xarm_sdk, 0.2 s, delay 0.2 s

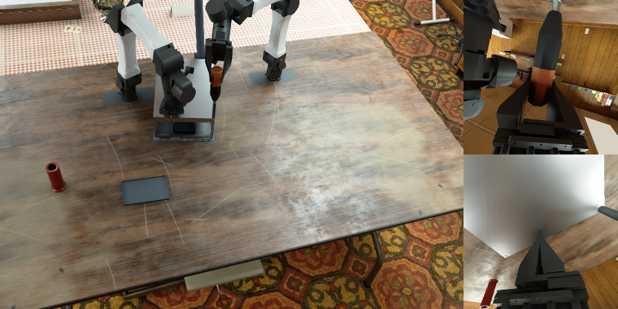R 303 -150 893, 8 11 -99, 49 86 13, 0. L 350 -50 1067, 88 -33 -34, 36 93 1, 34. Camera 1401 -410 2071, -58 25 -78, 29 95 9
right.set_servo_cartesian([302.6, -150.0, 892.7, 172.4, 1.1, 150.4])
right.set_gripper_position(0)
left.set_servo_cartesian([349.8, -49.7, 1066.7, 178.6, 69.9, 157.9])
left.set_gripper_position(383)

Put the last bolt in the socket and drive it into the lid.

right.set_servo_cartesian([302.5, -149.9, 892.7, 172.3, 1.1, 150.5])
left.set_servo_cartesian([350.0, -49.6, 1066.6, 178.6, 69.7, 157.9])
left.set_gripper_position(262)
